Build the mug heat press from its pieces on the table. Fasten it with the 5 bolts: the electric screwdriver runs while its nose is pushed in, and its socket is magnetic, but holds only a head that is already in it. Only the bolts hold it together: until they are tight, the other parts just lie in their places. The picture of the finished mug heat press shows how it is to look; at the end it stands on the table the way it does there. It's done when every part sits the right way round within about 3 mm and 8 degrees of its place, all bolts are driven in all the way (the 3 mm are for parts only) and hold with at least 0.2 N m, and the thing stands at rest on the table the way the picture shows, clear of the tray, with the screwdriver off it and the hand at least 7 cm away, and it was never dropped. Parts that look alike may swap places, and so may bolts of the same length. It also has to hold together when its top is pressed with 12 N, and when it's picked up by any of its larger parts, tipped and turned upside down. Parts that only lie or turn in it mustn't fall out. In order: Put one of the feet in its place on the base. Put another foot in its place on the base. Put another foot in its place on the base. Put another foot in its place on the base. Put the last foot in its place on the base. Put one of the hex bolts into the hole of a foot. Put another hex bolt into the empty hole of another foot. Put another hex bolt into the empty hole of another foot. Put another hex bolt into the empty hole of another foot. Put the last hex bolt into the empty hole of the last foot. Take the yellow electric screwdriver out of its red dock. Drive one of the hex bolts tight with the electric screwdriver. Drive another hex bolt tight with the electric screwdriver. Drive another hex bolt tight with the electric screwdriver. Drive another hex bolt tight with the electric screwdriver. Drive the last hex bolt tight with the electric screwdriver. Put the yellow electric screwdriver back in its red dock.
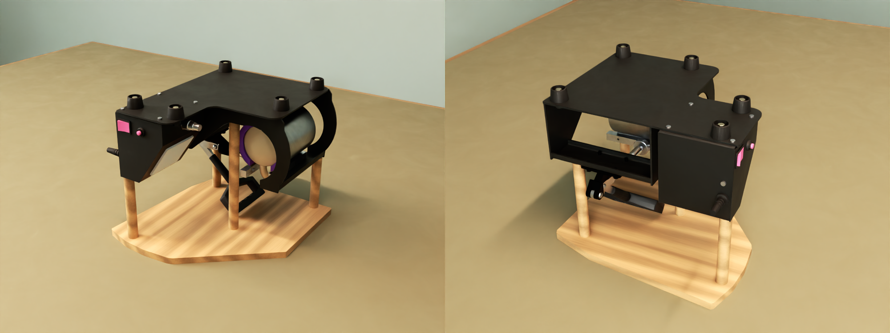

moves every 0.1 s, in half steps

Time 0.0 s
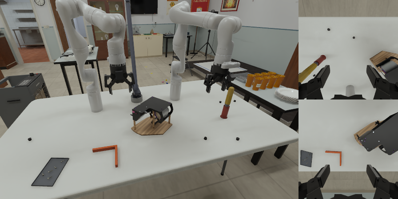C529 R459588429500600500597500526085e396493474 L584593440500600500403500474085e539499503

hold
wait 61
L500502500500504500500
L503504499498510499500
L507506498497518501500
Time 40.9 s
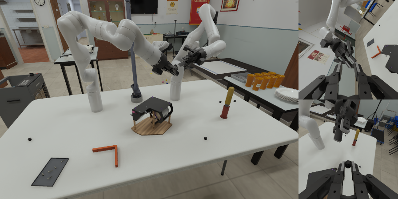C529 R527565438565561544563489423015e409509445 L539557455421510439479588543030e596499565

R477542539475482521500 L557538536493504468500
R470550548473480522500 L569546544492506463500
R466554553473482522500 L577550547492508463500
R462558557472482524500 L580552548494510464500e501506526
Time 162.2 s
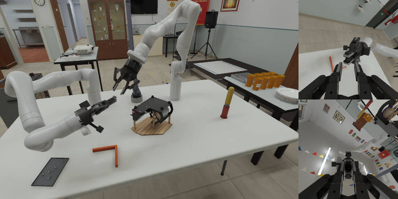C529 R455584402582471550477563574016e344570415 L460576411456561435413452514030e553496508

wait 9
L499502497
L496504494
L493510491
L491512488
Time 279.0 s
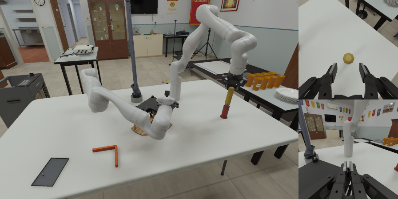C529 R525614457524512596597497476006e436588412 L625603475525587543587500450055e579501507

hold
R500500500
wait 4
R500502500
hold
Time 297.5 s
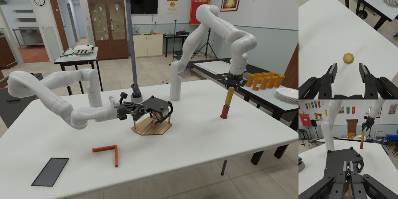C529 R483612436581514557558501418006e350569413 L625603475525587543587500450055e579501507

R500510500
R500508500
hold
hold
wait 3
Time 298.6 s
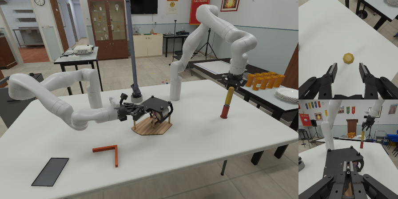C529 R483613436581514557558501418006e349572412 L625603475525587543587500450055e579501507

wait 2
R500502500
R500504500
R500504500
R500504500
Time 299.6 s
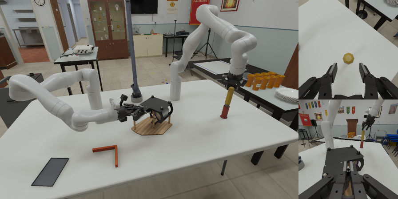C529 R483615435581514557558501418006e350573412 L625603475525587543587500450055e579501507

hold
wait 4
R500502500500500500514
R500502500500500500513
hold
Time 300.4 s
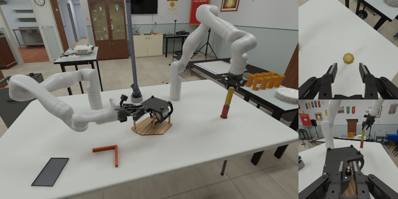C529 R483615436581514557558501418020e350573412 L625603475525587543587500450055e579501507

hold
hold
hold
hold
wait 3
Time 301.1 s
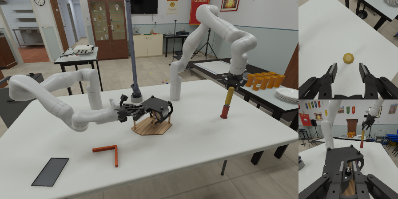C529 R483615436581514557558501418019e350573412 L625603475525587543587500450055e579501507

Re489520500
hold
hold
hold
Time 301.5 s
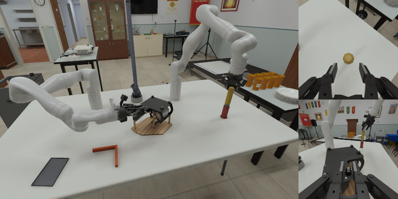C529 R483615436581514557558501418019e348576412 L625603475525587543587500450055e579501507

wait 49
R500496500 L501504503500496500500
R500490500 L503508503500492500500
R500480500 L505512504500488500500
R500470500497500501511 L507512505500484500500
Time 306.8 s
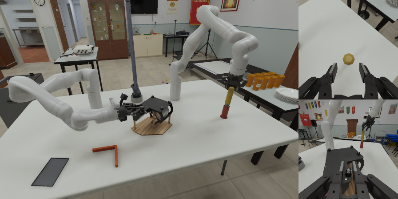C529 R483613436581514557558501418019e348574412 L626604476523587545589500455055e580502506

R498460499493498502500 L506512506500482500500
R495456496489496502500 L506514506500482500500
R486458486482494504500 L504516506500482500500
R475460476475490506500 L505514508500482500500
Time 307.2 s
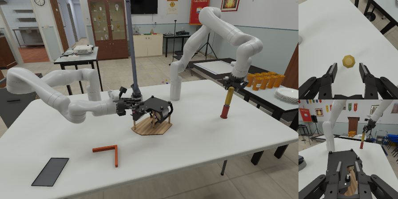C529 R482604435579520558560495420030e349563415 L627607477517587547594500467054e583504503

R467464467469488508500 L505512508500482500500
R462470465468486507500 L504514506500482500500
R460474464468484507500 L504516508500484500500
R458478463469484508500 L504514508500488500500
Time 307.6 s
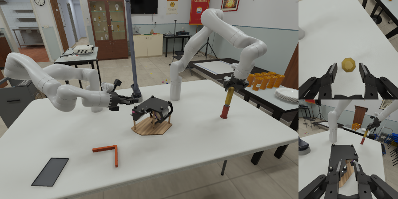C529 R474598427572538558567481428030e350549420 L628610479511587549598500479055e585506502

R460480464470482506500 L503514510
R460484464472482507500 L502514507500498500500
R460486464474482507500 L504514508
R463486467478484507500 L502514507
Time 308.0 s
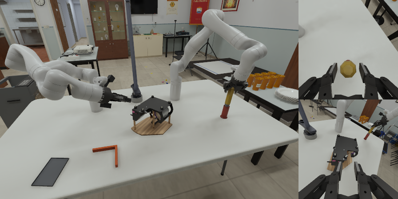C529 R465593420563553556576471442030e353541423 L628613480509587549598500482054e586507501

R468490471485488505500 L502512507
R475494476490492503500 L501510504
R481498482 L501506504
R490500488 L501504504
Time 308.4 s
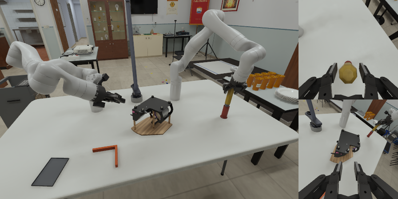C529 R459592414559559556580468449030e355539423 L629615481509586549598500482055e587507501

hold
hold
hold
L499500497500500500460
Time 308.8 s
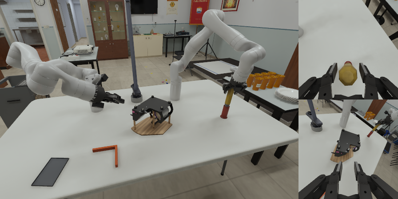C529 R459592414559559556580468449030e355540423 L629616482509586549598500482055e587507501

R498500499 L498500499500500500460
L500500500500500500460
L500500500500500500490
L500500500500500500490
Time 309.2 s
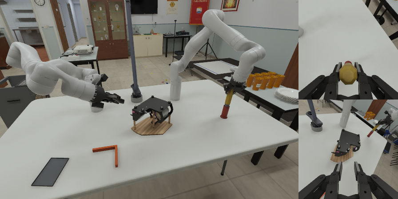C529 R459592414559559556580468449030e355540423 L629615482509587549598500482032e587507501

L500500500500500500490
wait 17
L500498500
L500494500
L500484500
L500468500
L501454498
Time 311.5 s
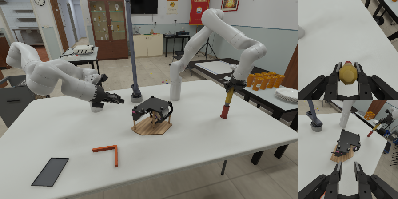C529 R459592414559559556580468449030e355540423 L628611482509587549598500482032e586506502

L500446500
L500436500
L500426500
L500420500
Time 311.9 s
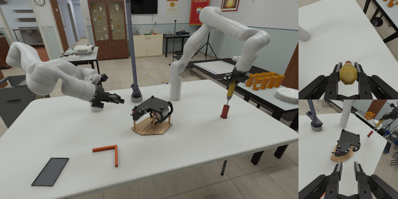C529 R459592414559559556580468449030e355540423 L628598482509587549598500482032e583503506

L502416501500502500500
L496416501500508500500
L476420496500518500500
L453430489500528500500
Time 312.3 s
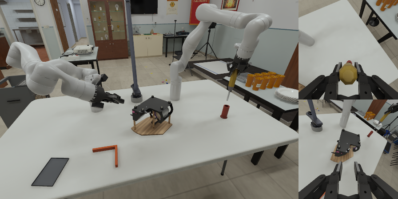C529 R459592414559559556580468449030e355540423 L625581481513587548596500473032e579499511

L437446486503534499500
L429458485503538499500
L421468482500538500500
L420470481500540500500
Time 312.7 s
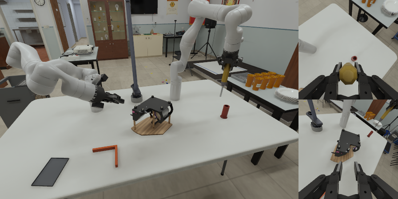C529 R459592414559559556580468449030e355540423 L610573478526587543585500448032e568494518

L418476481500538500500
L416478480500538500500
L416480480499538502500
L416482480501540503500
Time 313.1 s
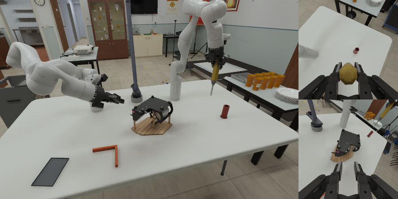C529 R459592414559559556580468449030e355540423 L592569474537587533567500426032e560491525

L417486482500540500500
L417488482500540500500
L415488482499540502500
L413490481499538502500
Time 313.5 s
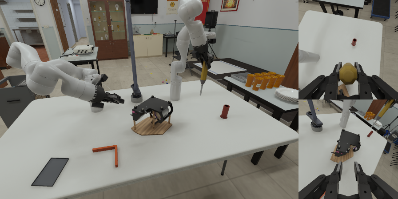C529 R459592414559559556580468449030e355540423 L575566470545587521542500409032e556489529

L413488483500538500500
L414488486500540500500
L415486488500540500500
L414486490499538502500
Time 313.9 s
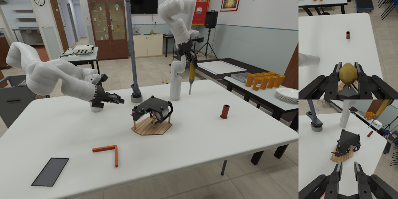C529 R459592414559559556580468449030e355540423 L556564467550586507515500401032e552489531

L414486490499538502500
L416486491500540500500
L415486493500540500500
L416488497500540500500
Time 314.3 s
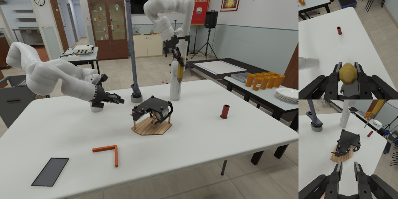C529 R459592414559559556580468449030e355540423 L539562465550587493486500401032e550489531

L416490503500540500500
L416490510499538502500
L418488515499538502500
L420488520500540500500
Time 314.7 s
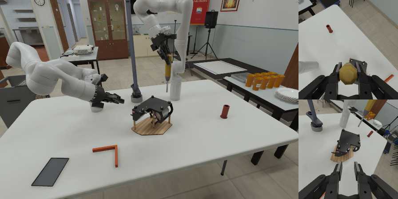C529 R459592414559559556580468449030e355540423 L521560467545587479458500409032e548489532

L421488529500540500500
L422492538500538500500
L428498540499536502500
L437510532500532500500
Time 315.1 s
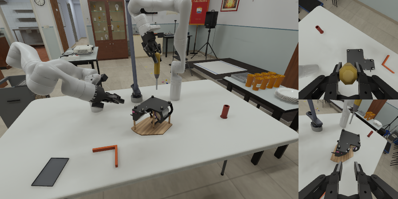C529 R459592414559559556580468449030e355540423 L505559475538586467435500424032e546488534

L455524524502522501500
L472534513502512501500
L487530506
L497518503
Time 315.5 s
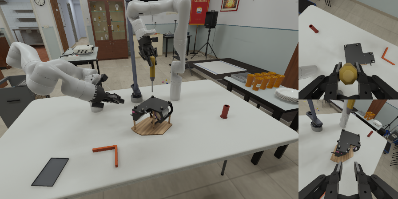C529 R459592414559559556580468449030e355540423 L500565477536587465429500429032e545488534

hold
hold
hold
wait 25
L500500500
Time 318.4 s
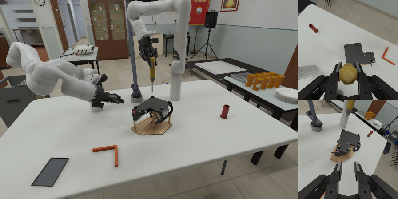C529 R459592414559559556580468449030e355540423 L500566478535587465429500429032e545488534

L501504498
L503508499
L503512499
L500512500
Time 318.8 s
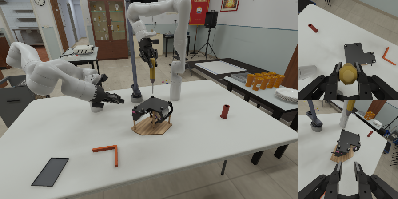C529 R459592414559559556580468449030e355540423 L501568477535587465429500429032e545488534

L499510502
L499510502
L500508500
L500508500
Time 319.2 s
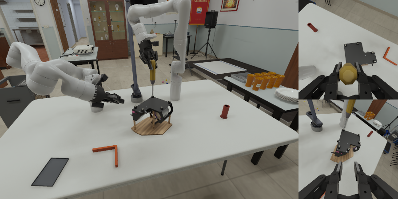C529 R459592414559559556580468449030e355540423 L501570477535587465429500429032e545489533

L500510500
L499512502
L499514502
L500514500
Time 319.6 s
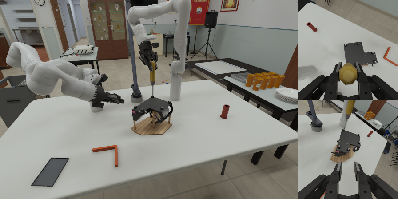C529 R459592414559559556580468449030e355540423 L501572477535586464430500429032e545489533

hold
L500508500
hold
L500510500
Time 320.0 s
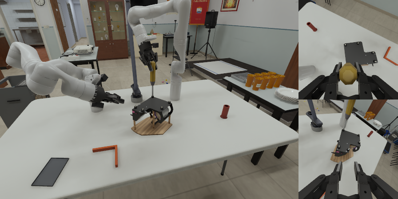C529 R459592414559559556580468449030e355540423 L501572477535587465430500429032e545489533

hold
L500510500
hold
L500510500
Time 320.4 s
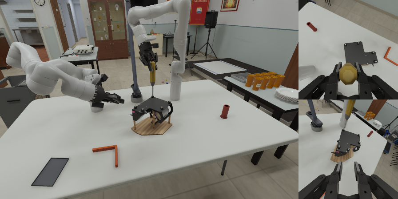C529 R459592414559559556580468449030e355540423 L501573477536587465430500429032e545489533

hold
hold
L500510500
hold
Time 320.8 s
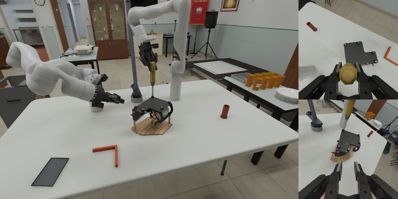C529 R459592414559559556580468449030e355540423 L501573477536587465430500429032e545489533

hold
L500510500
hold
L500512500
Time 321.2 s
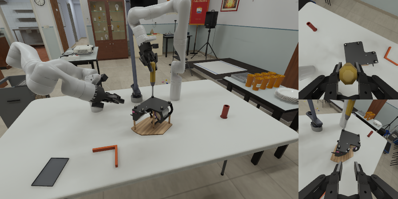C529 R459592414559559556580468449030e355540423 L501573477536587465430500429032e545489533

hold
L500510500
hold
L500510500
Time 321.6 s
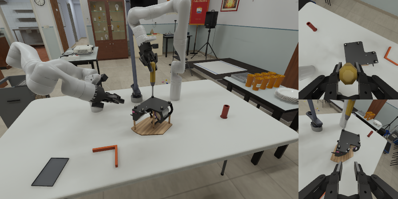C529 R459592414559559556580468449030e355540423 L501573477536587465430500429032e545489532

hold
L500512500
hold
hold
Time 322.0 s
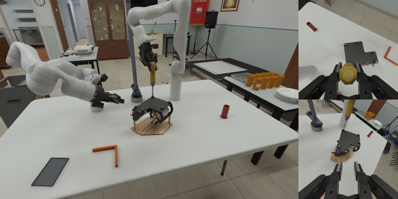C529 R459592414559559556580468449030e355540423 L501573477536587465430500429032e545489532

hold
hold
hold
hold
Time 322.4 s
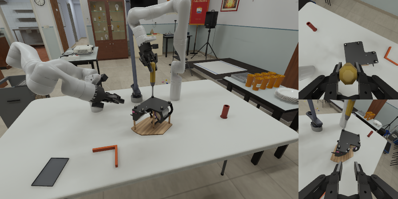C529 R459592414559559556580468449030e355540423 L501573477536587465430500429032e545489532

hold
hold
hold
hold
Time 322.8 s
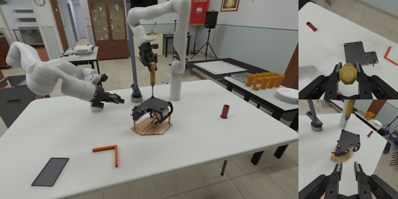C529 R459592414559559556580468449030e355540423 L501574477536587465430500429032e545489532

hold
hold
L500510500
hold
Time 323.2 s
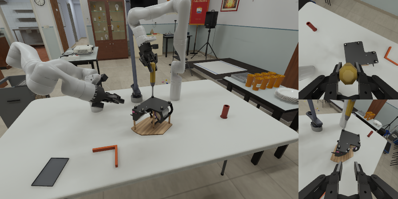C529 R459592414559559556580468449030e355540423 L501574477536587465430500429032e545489532

L500510500
hold
L500510500
hold
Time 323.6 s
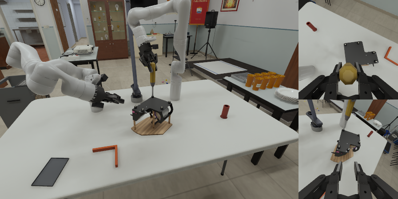C529 R459592414559559556580468449030e355540423 L501574477536587465430500429032e545489532

L500510500
hold
L500510500
hold
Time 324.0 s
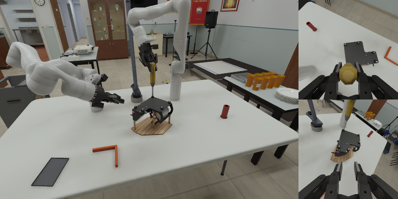C529 R459592414559559556580468449030e355540423 L500574477536587465430500429032e545489532

hold
L500510500
hold
L500510500
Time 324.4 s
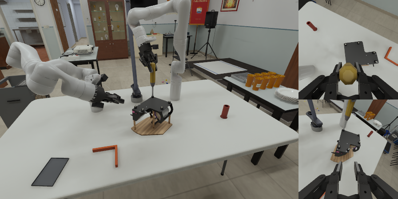C529 R459592414559559556580468449030e355540423 L500574477536587465430500429032e545489532

hold
hold
hold
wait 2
Le493498514
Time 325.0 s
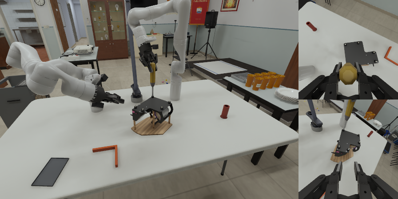C529 R459592414559559556580468449030e355540423 L501574477536587465430500429032e545489532

hold
hold
hold
hold
